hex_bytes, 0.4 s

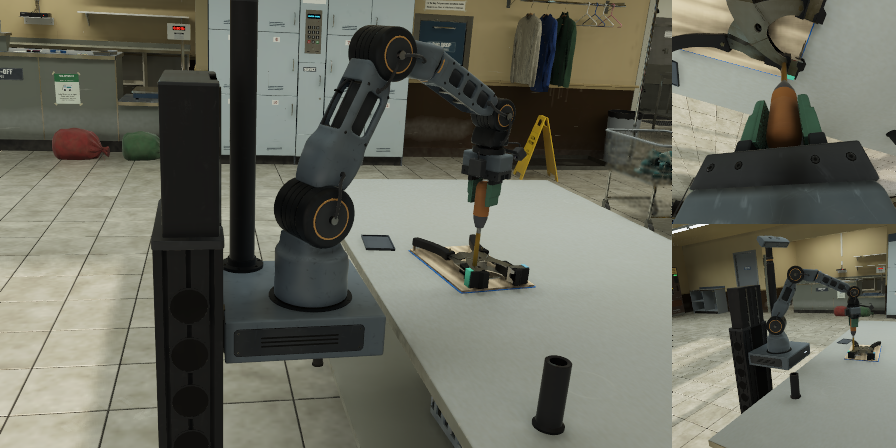R 345 359 1433, 0 100 0, 70 0 -71, 34. Base. Camera 567, 1 29 96, 100 -5 0

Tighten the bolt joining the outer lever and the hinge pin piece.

800800800800800800BE6800800800
